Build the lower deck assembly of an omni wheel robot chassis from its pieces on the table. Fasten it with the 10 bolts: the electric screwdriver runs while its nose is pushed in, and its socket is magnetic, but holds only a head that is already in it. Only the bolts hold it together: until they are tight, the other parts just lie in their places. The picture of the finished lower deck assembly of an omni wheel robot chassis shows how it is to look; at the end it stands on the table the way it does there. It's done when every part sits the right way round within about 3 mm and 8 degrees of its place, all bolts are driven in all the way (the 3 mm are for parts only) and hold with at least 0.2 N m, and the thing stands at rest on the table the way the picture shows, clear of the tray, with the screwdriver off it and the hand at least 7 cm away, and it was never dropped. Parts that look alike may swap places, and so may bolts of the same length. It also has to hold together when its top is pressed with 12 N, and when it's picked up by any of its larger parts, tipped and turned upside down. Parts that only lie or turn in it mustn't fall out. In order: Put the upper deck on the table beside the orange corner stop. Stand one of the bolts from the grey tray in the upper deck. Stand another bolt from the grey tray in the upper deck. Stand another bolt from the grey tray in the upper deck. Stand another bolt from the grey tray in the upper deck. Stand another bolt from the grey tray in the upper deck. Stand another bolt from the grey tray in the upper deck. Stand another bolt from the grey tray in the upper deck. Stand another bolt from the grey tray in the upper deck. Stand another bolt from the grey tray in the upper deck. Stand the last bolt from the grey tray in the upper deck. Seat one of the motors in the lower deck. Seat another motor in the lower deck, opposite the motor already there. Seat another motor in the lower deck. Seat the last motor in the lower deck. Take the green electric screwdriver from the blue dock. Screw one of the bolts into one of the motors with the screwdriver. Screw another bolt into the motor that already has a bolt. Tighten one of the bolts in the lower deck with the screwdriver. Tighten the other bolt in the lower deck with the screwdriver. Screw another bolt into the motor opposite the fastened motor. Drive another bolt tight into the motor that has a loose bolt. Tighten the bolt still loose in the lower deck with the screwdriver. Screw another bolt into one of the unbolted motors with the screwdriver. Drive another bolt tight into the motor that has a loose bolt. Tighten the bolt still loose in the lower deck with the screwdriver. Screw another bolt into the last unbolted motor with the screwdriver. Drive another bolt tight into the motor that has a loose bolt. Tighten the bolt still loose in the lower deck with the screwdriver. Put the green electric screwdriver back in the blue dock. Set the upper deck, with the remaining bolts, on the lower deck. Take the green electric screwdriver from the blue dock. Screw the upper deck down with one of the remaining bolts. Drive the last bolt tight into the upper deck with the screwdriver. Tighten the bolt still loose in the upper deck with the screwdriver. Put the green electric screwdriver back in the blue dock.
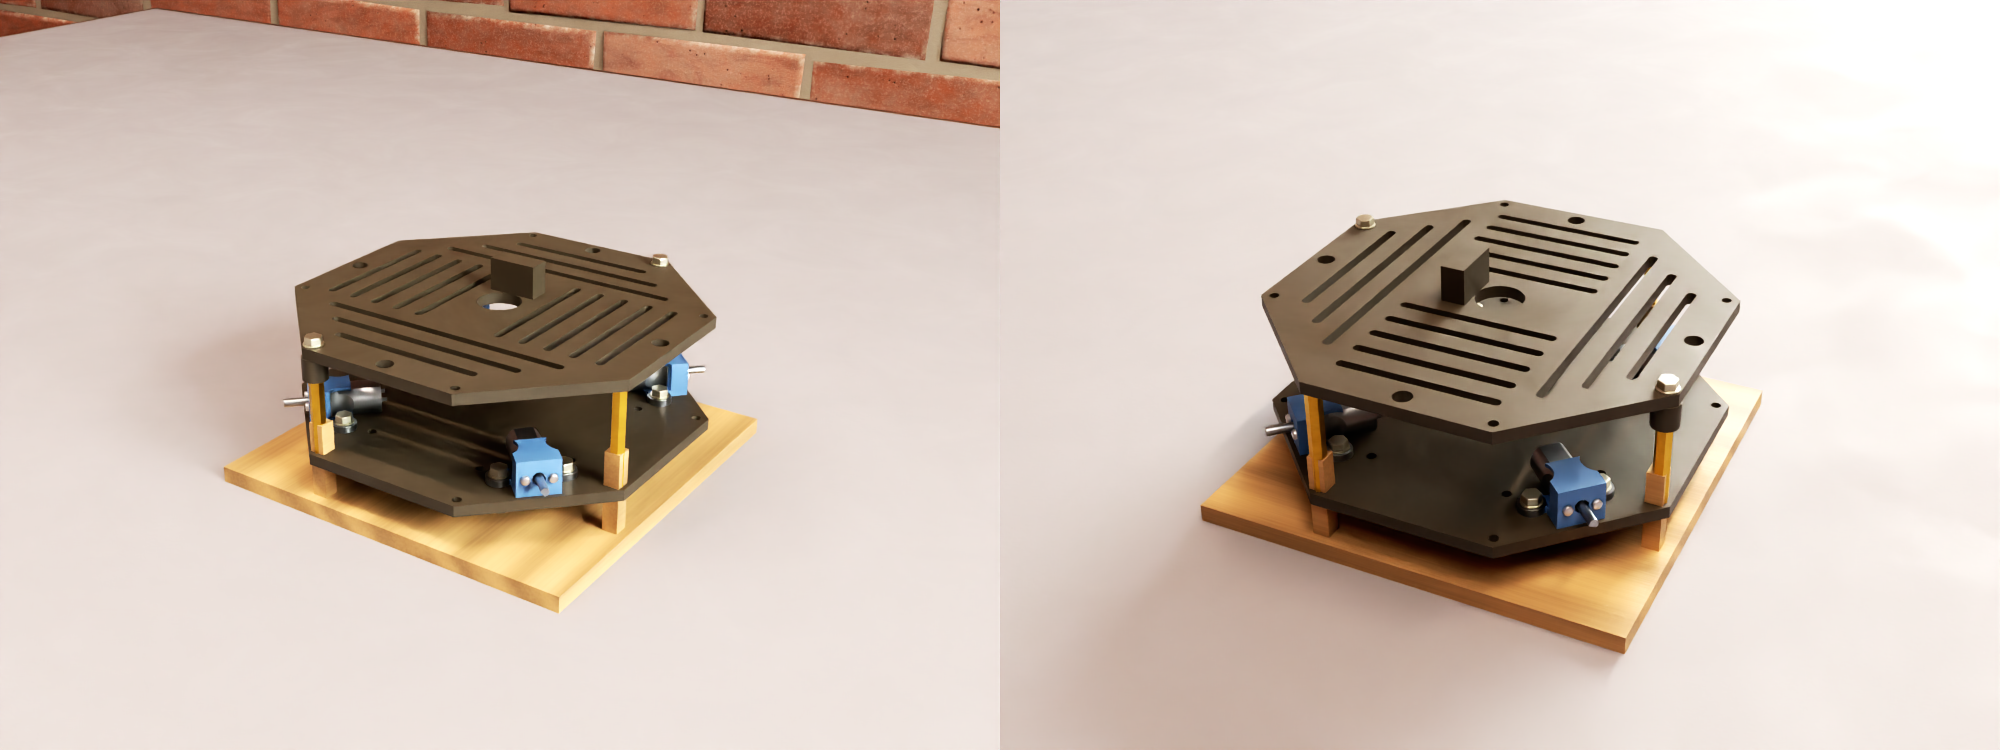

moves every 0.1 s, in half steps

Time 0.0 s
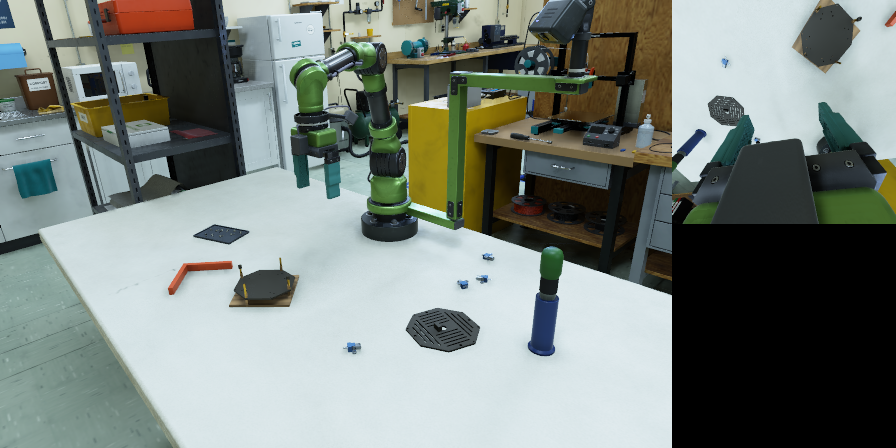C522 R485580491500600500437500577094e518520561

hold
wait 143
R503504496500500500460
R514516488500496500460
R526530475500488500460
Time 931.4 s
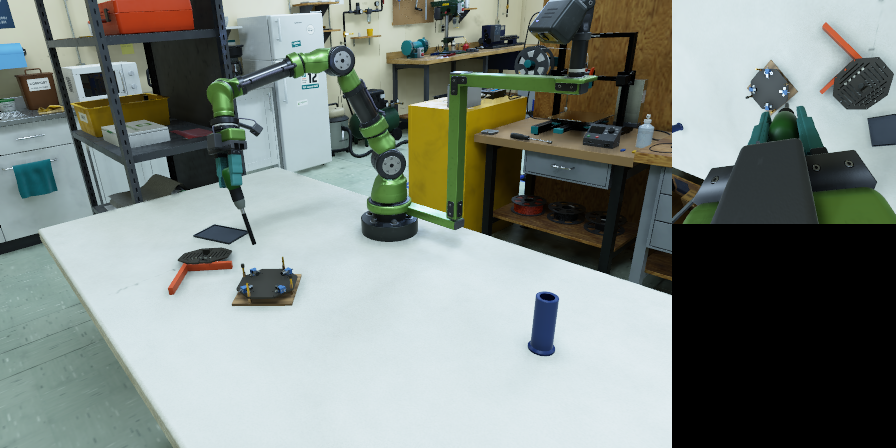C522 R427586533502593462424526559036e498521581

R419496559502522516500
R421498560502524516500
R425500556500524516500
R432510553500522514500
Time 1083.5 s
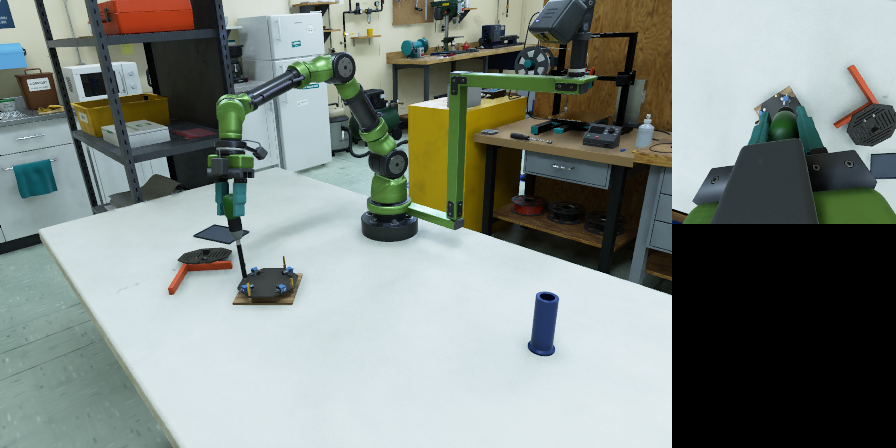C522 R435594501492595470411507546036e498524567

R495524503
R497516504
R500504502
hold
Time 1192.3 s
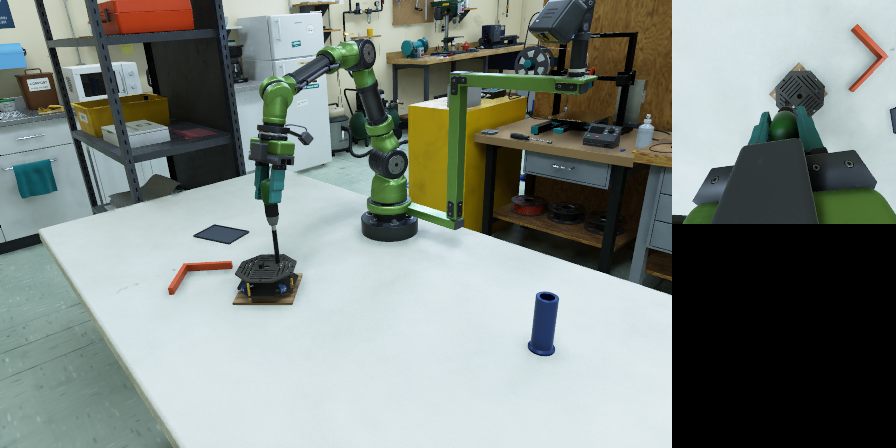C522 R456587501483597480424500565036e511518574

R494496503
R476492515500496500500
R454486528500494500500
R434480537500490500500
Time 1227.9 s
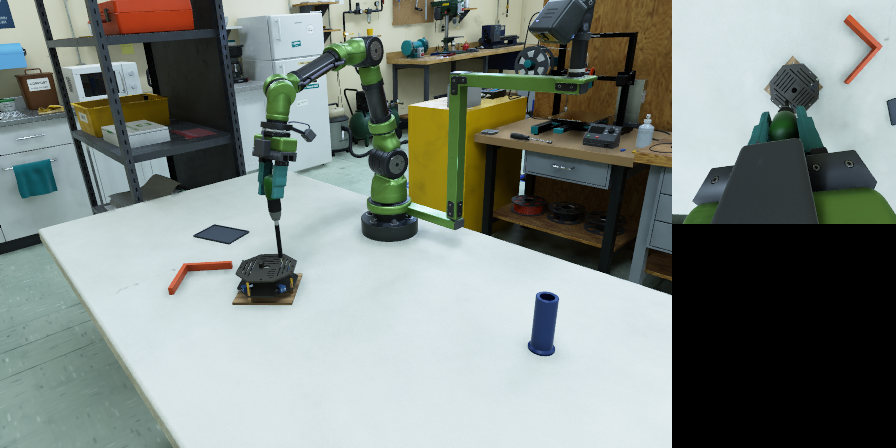C522 R458586506483597481426500567036e516516576

R528476459500490500500
R532476456498488500500
R525490465498488502500
R515512480
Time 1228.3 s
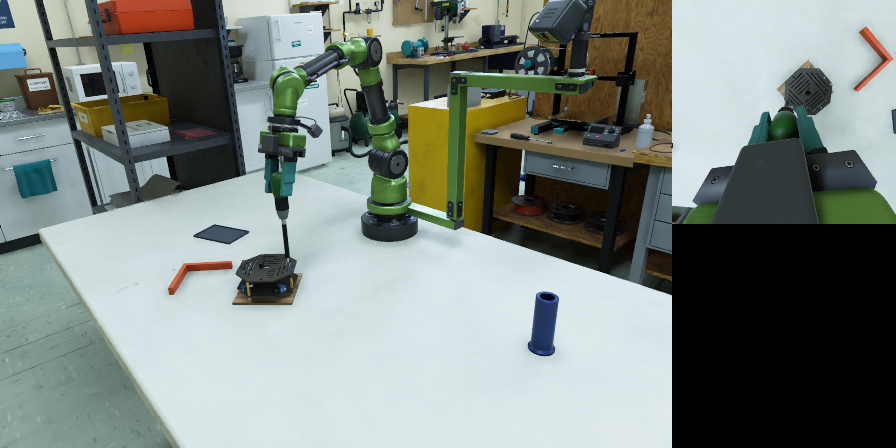C522 R463583498484596479421500561036e516517574

R507516493500496500500
R502508498
hold
hold
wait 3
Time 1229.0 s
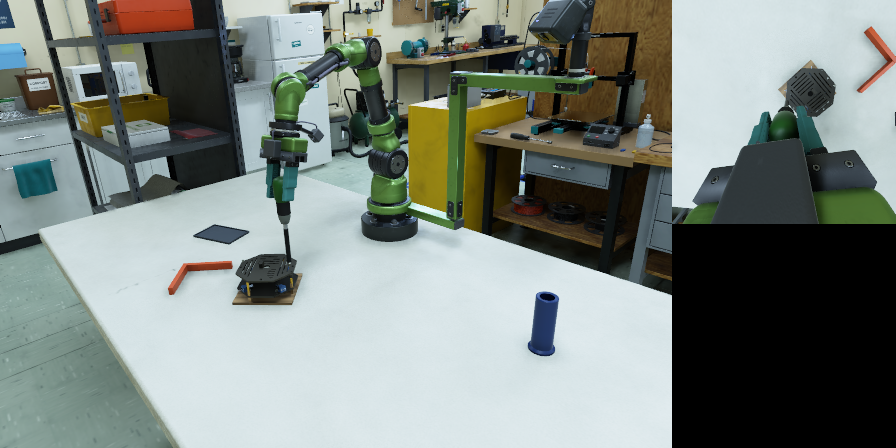C522 R463585498484596479420500560036e515517574

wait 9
R500504502
R501516504
R503522506
R503516506
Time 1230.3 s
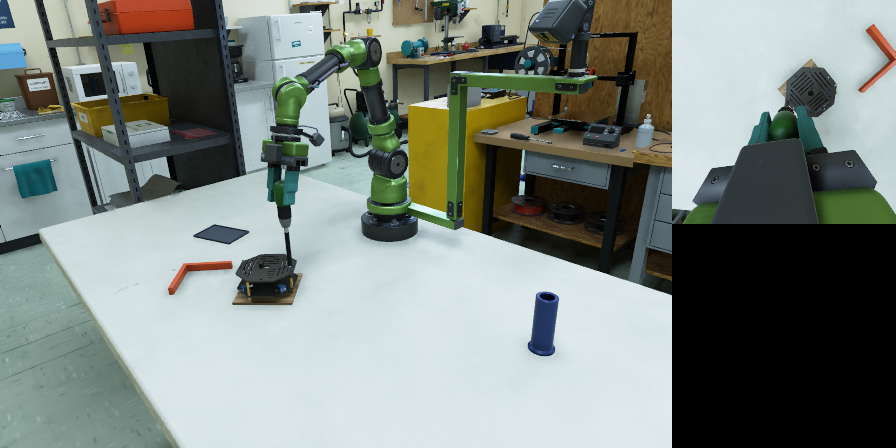C522 R464588498484596479420500560036e515517574

hold
hold
hold
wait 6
R500502500
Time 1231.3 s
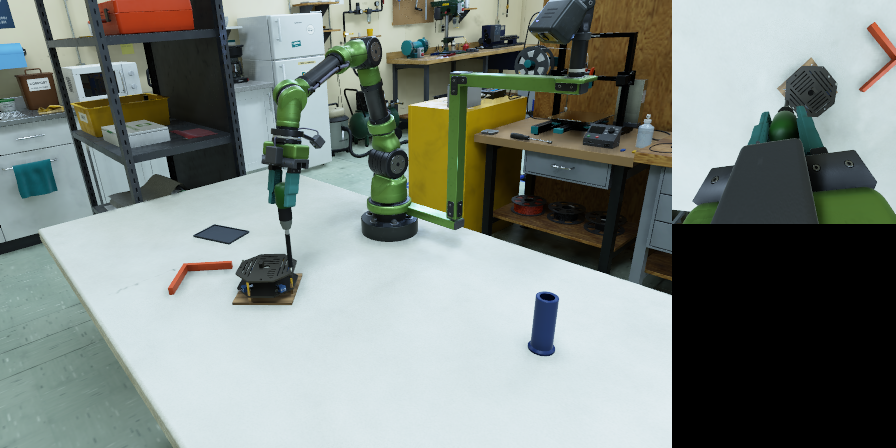C522 R464588499484596479420500560036e515517574

R500504500
R500504500
hold
hold
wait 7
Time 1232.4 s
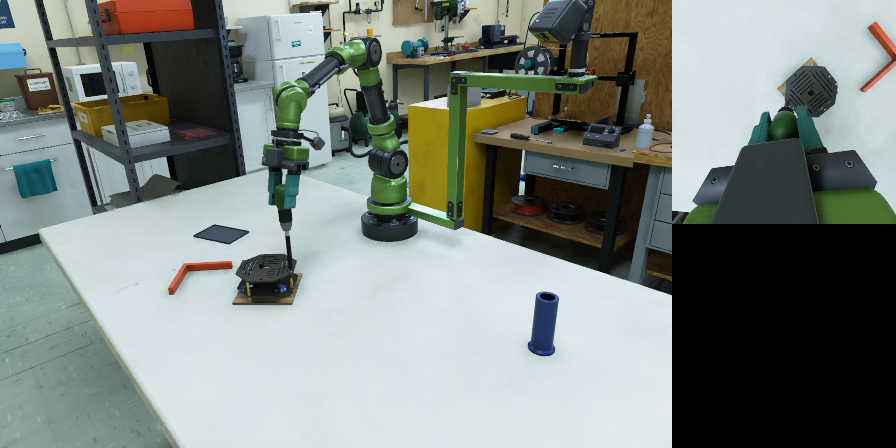C522 R464589499484596479420500560036e515517574

R498500498
R499500494
R499500494
hold
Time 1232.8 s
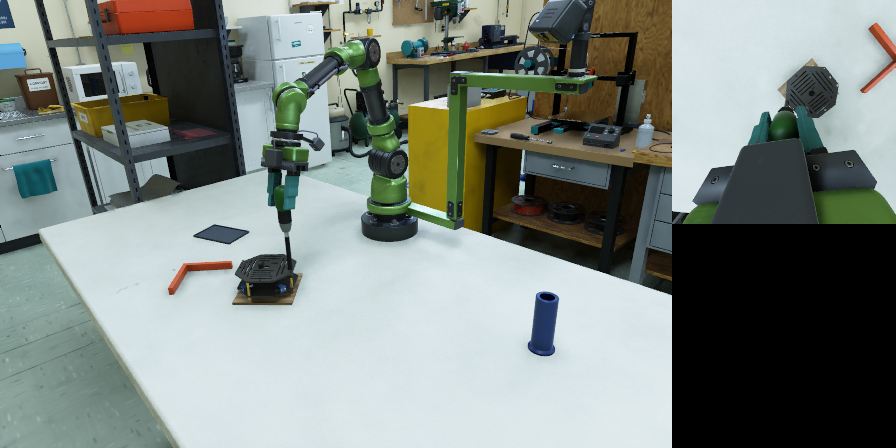C522 R464590498484596479420500560036e514517573

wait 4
R500498500
hold
hold
hold
R500500500
R500504500
R500506500
R500504500
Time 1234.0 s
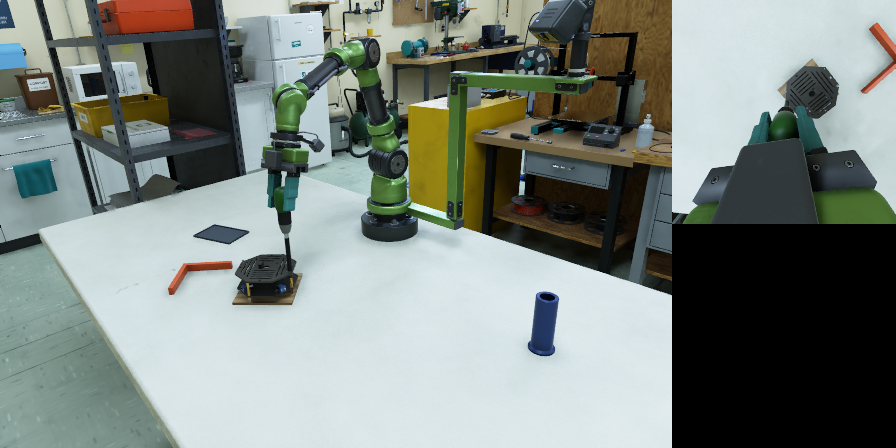C522 R464590498484596479420500560036e514517573

hold
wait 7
R500504500
R500510500
R500514500
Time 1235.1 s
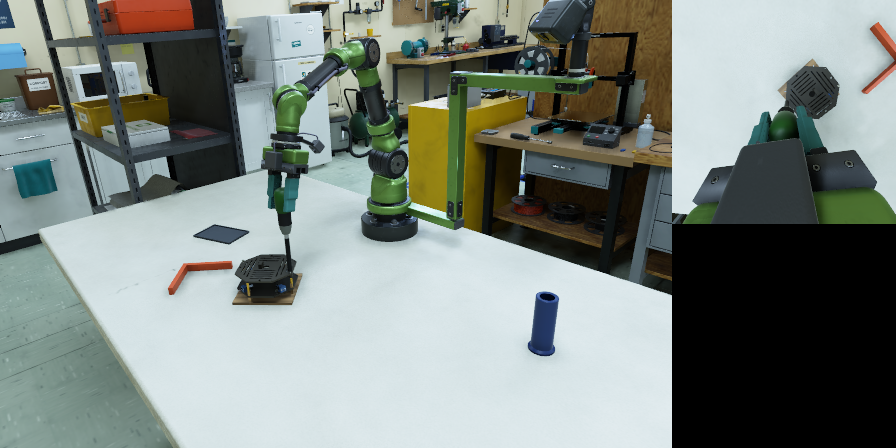C522 R464591498484596478420500560036e514517573

hold
hold
hold
hold
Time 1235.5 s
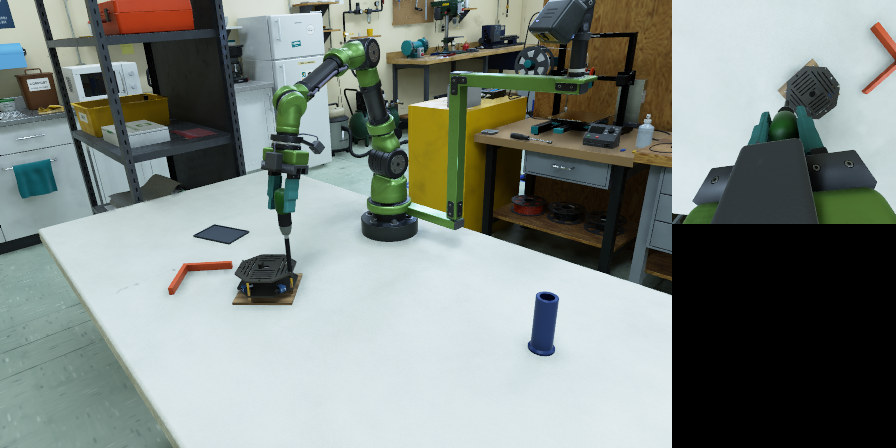C522 R464591498484596479420500560036e514517573

hold
hold
hold
hold
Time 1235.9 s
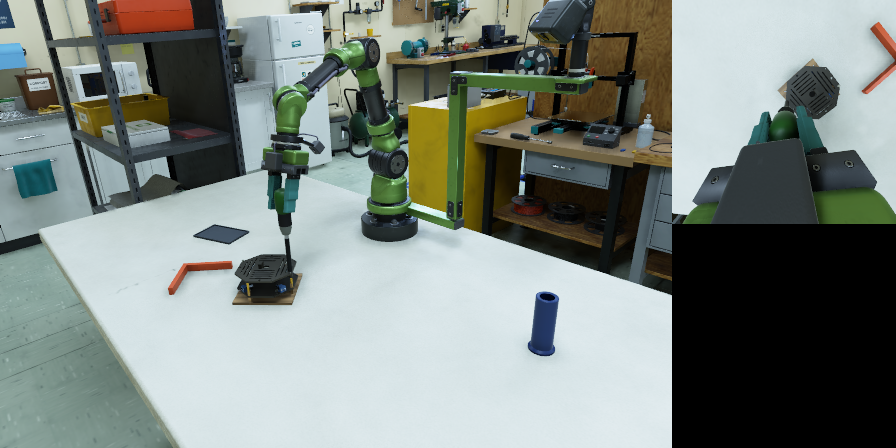C522 R464591498484596479420500560036e514517573

hold
hold
hold
hold
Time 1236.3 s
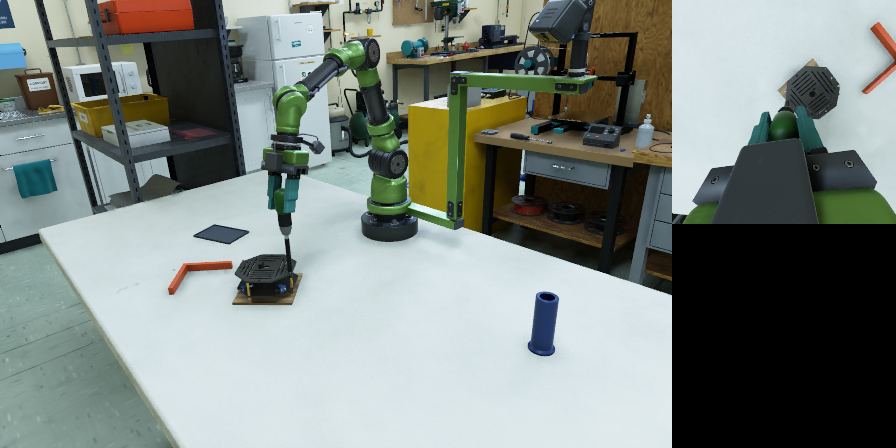C522 R464591498484596479420500560036e514517573

hold
hold
hold
hold
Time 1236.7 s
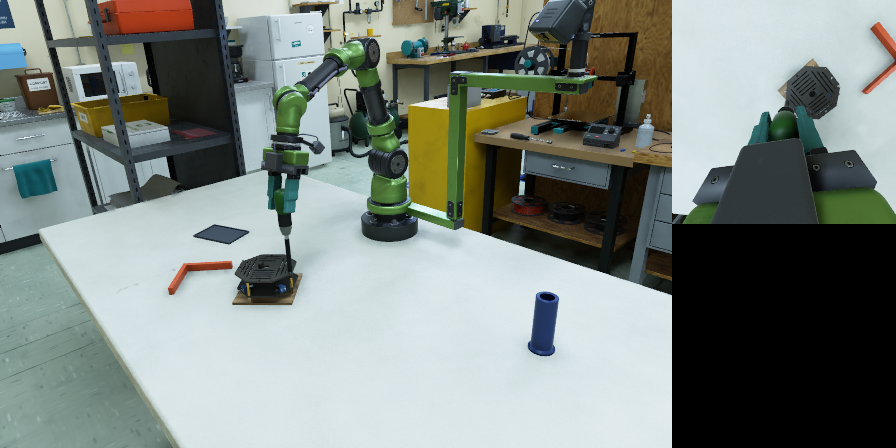C522 R464591498484596479420500560036e514517573

hold
hold
hold
hold
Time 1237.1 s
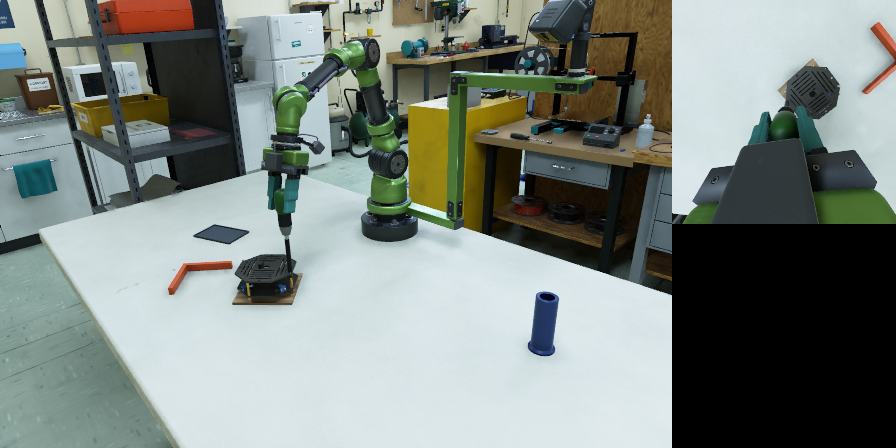C522 R464592498484596479420500560036e514517573

hold
hold
hold
hold
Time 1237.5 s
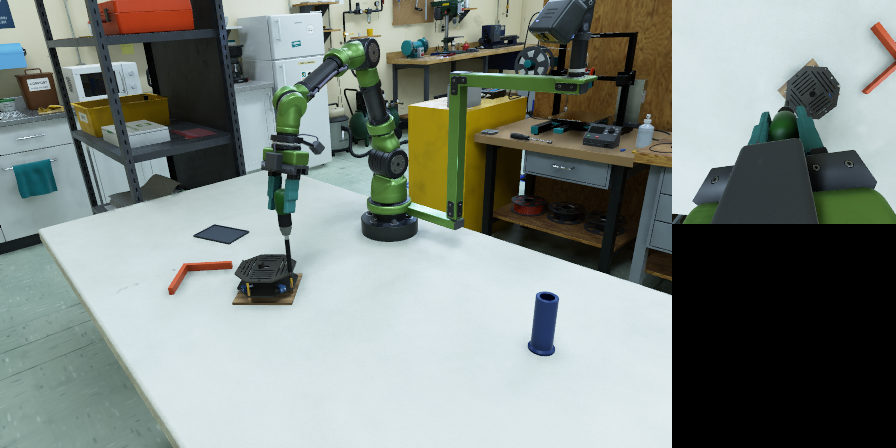C522 R464592498484596479420500560036e514517573

hold
hold
hold
hold
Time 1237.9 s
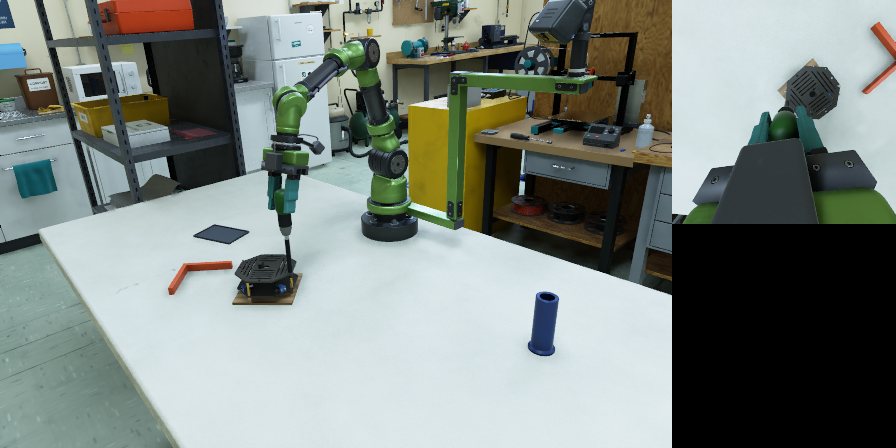C522 R464592498484596479420500560036e514517573

hold
R500506500
R500508500
hold
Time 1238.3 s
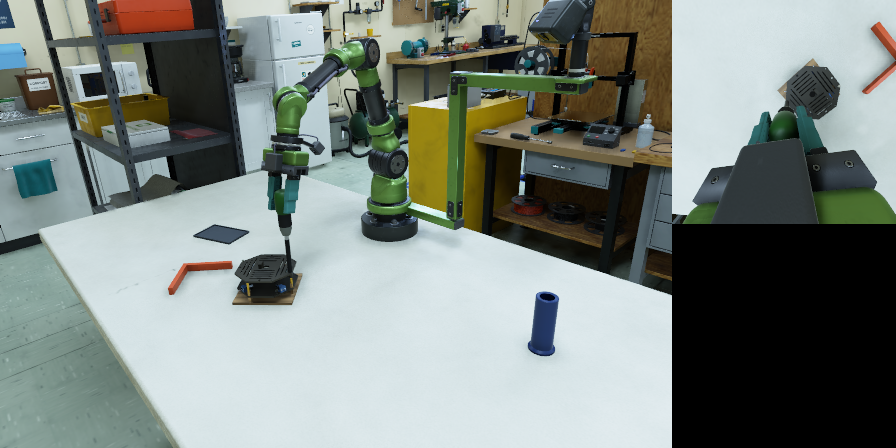C522 R464592498484596479420500560036e514517573

R500508500
R502510500
hold
hold
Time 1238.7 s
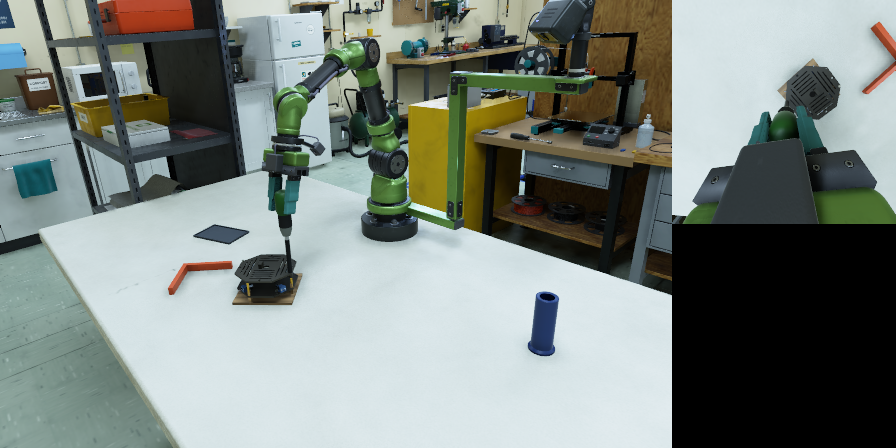C522 R464592498484596479420500560036e514517573

R500508500
hold
hold
hold
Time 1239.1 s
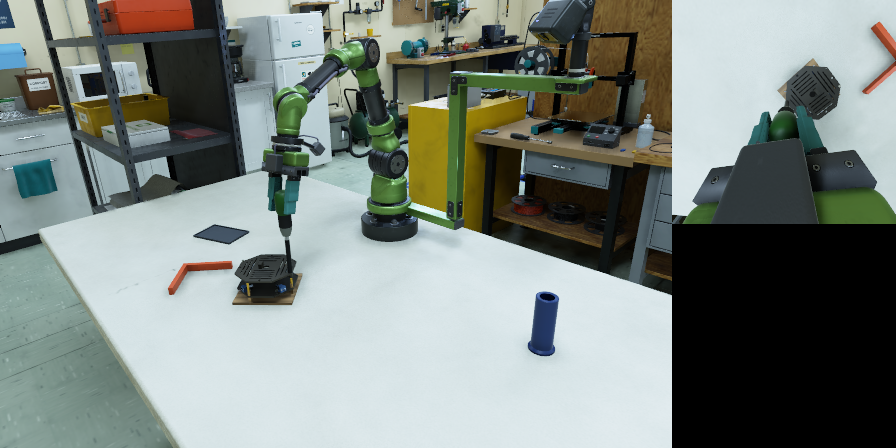C522 R464592497484596479420500560036e514517573

hold
hold
hold
hold
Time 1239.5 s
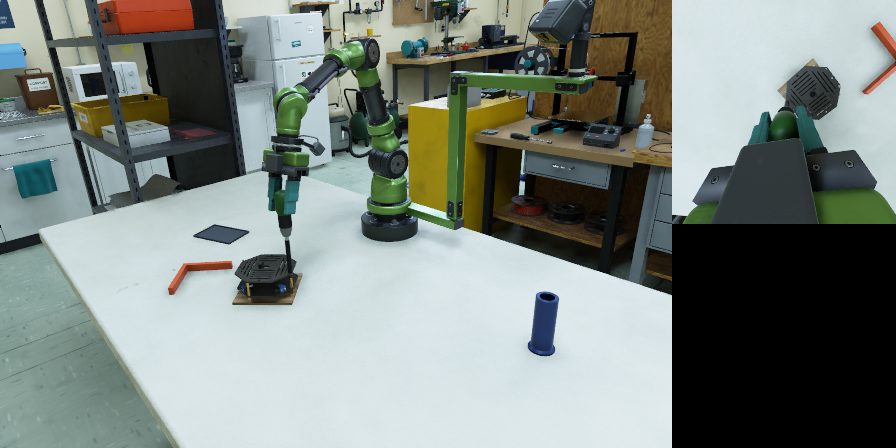C522 R464592497484596479420500559036e514517573

hold
R500508502
hold
hold
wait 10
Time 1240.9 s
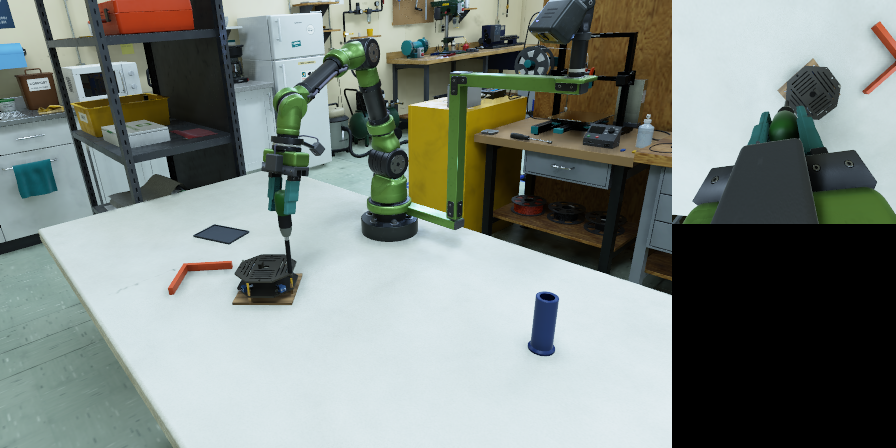C522 R464592498484596478420500560036e514517573

R500506500
R500502500
R500498500
hold
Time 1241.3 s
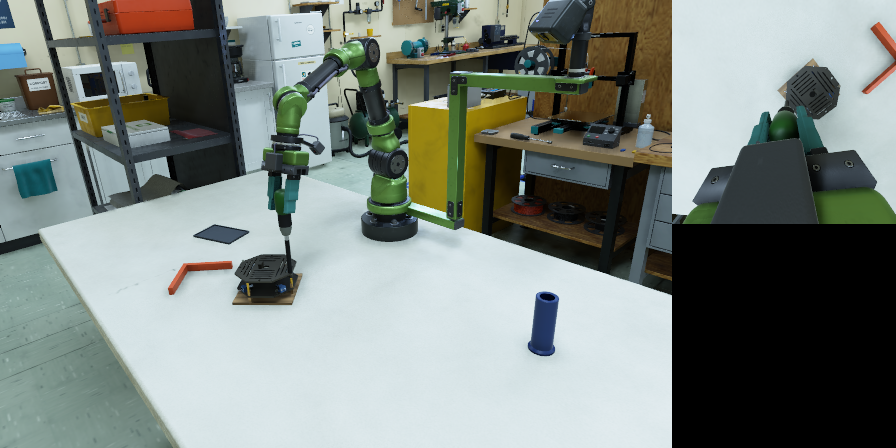C522 R464592498484596479420500560036e514517573

hold
R500502500
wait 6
R500502502500500498500
R491502505497500492500
R481502507494500485500
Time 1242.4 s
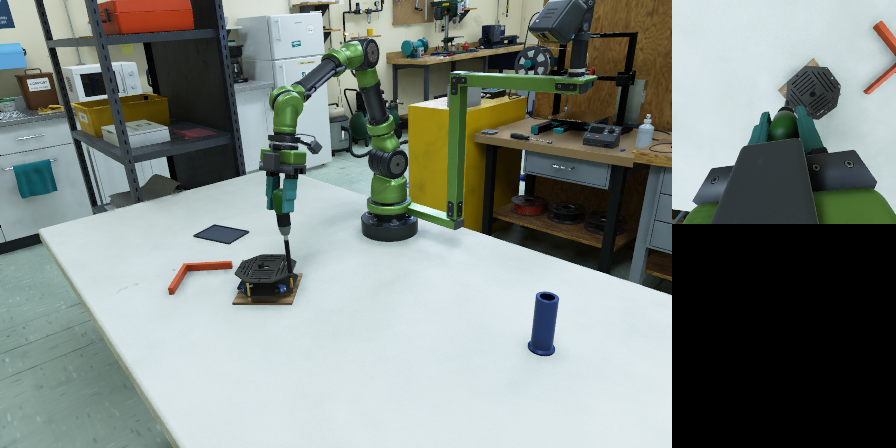C522 R462592498488597477420504560036e513517573

R472504512491500477500
R465504517488500472500
R461506521484502471500
R461508521484502471500
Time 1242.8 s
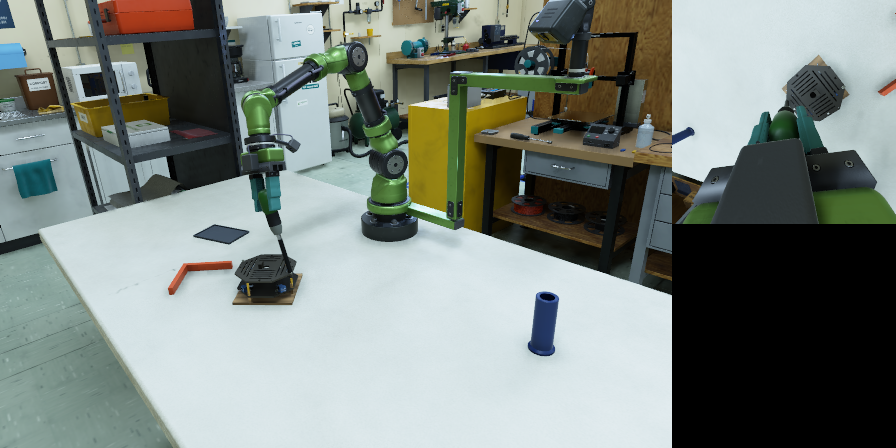C522 R455593502507594467423526558036e506519574

R461512519486500472500
R465512519486500474500
R478506515490500484500
R491496507495500495500
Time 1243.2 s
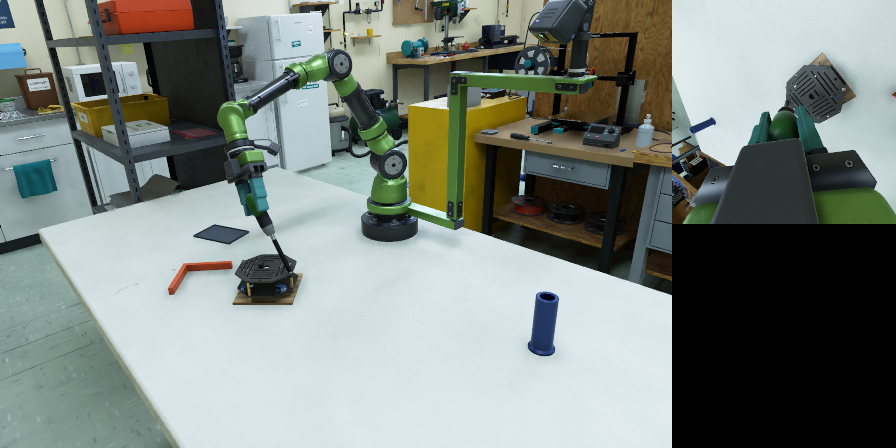C522 R449595506522588459428543555036e496523575

R504488499502500502500
R511482495505500507500
R511486495503500506500
hold
